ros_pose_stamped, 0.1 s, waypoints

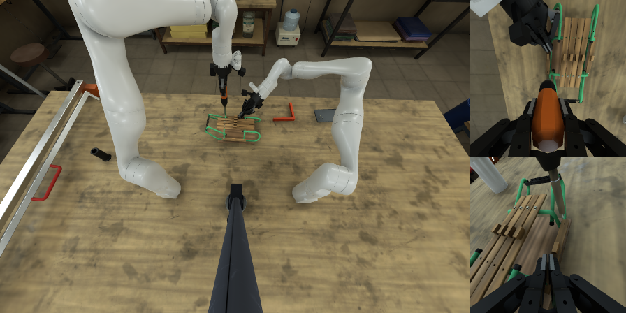R 504 -22 59, -43 64 -64, 90 30 -31, 3. L 501 76 244, 0 3 -100, -100 0 0, 33. Camera -101 2 803, 41 1 -91, 3 -100 0
right_pose: {position: {x: 0.5041, y: -0.0217, z: 0.0594}, orientation: {x: -0.581, y: -0.694, z: -0.121, w: 0.408}}
right_gripper: {position: 0.0028}
left_pose: {position: {x: 0.5007, y: 0.0764, z: 0.2436}, orientation: {x: -0.707, y: 0.707, z: 0.011, w: 0.013}}
left_gripper: {position: 0.0330}

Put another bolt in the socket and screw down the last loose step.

right_pose: {position: {x: 0.5007, y: -0.0220, z: 0.0528}, orientation: {x: -0.581, y: -0.696, z: -0.122, w: 0.404}}
right_gripper: {position: 0.0060}
left_pose: {position: {x: 0.5021, y: 0.0721, z: 0.2339}, orientation: {x: -0.707, y: 0.707, z: 0.012, w: 0.013}}
left_gripper: {position: 0.0232}
